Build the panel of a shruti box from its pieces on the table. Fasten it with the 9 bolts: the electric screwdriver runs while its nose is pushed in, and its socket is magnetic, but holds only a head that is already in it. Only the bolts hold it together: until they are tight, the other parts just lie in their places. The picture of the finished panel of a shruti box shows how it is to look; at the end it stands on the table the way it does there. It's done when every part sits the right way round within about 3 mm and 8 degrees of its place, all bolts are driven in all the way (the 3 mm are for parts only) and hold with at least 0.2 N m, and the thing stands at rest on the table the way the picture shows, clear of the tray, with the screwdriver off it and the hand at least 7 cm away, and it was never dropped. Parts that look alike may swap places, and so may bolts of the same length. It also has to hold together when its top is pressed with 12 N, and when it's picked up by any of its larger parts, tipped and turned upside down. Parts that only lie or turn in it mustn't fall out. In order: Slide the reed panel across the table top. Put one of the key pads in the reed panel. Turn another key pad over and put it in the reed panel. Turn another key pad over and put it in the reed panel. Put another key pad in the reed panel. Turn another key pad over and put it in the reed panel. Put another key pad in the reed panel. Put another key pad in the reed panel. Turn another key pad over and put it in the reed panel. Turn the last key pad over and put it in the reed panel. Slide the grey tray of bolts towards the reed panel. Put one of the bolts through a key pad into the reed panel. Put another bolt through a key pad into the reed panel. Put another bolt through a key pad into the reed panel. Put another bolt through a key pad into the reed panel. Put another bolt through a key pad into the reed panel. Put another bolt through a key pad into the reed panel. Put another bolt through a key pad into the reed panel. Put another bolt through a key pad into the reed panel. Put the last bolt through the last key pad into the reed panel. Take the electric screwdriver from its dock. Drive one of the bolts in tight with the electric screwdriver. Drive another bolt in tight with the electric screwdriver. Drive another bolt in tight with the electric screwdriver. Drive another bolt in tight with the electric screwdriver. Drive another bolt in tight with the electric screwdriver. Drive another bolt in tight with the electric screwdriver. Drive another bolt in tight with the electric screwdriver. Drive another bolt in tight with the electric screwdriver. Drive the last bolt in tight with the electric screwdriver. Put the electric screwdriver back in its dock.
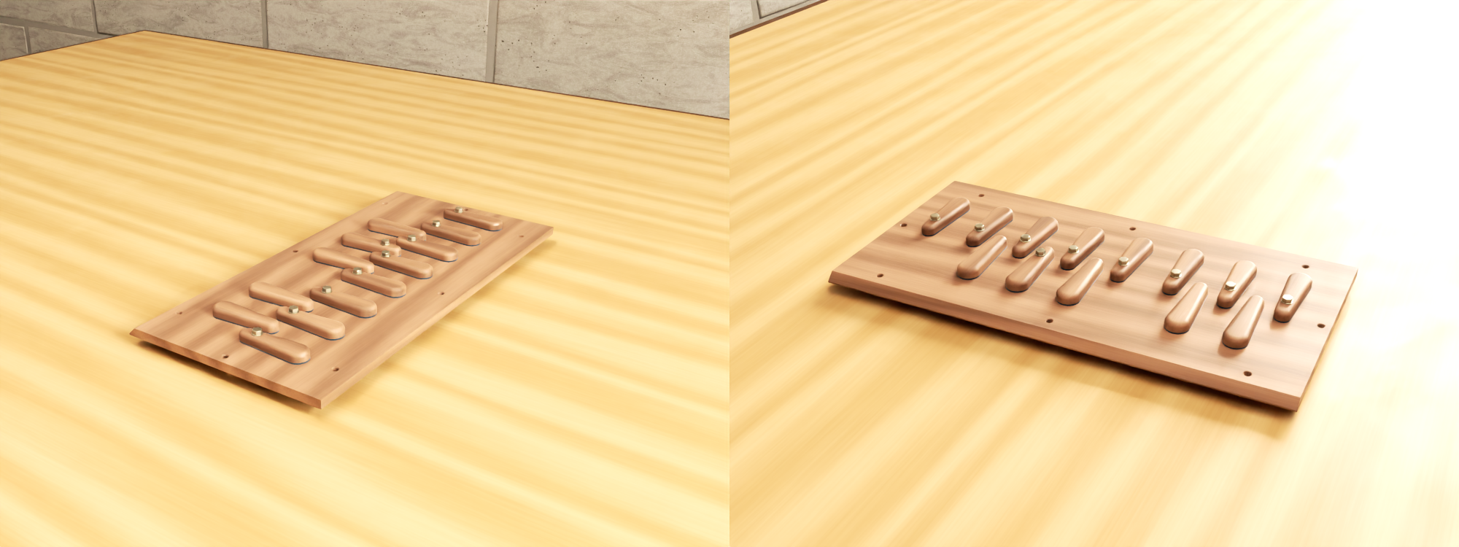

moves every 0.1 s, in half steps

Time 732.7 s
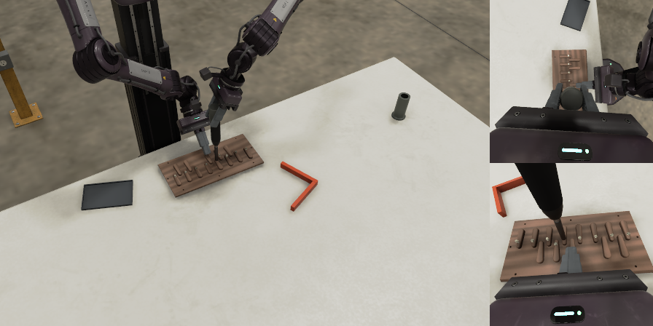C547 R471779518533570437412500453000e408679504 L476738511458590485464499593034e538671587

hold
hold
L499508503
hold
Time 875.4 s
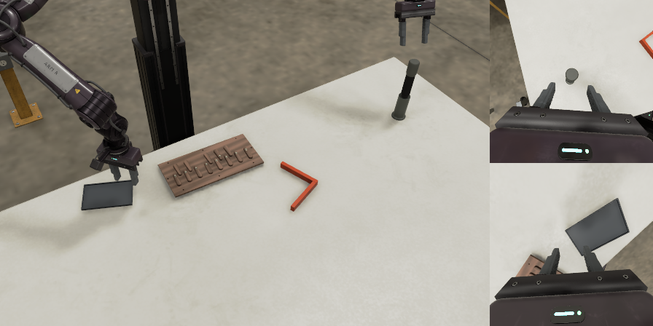C547 R416766479501600501406500533050e357655503 L634718580509589456402500481062e564634645

hold
hold
hold
R498498501
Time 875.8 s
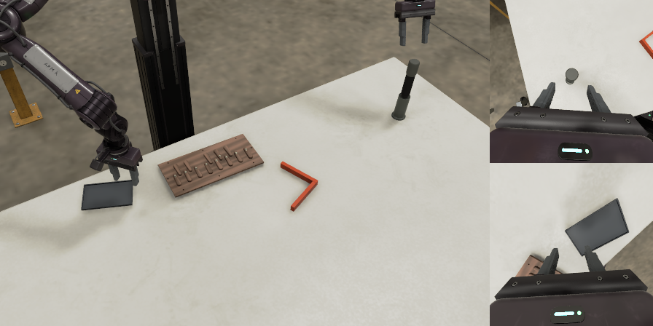C547 R416766479500600501405500533050e358655503 L634718580509589456402500481062e564634645

hold
hold
hold
hold
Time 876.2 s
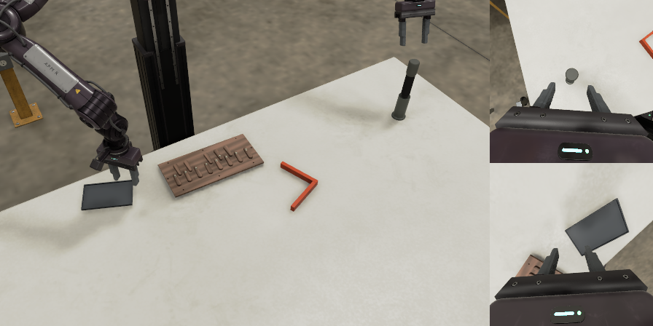C547 R416766479500600501405500533050e358655503 L634718580509589456402500481062e564634645

done
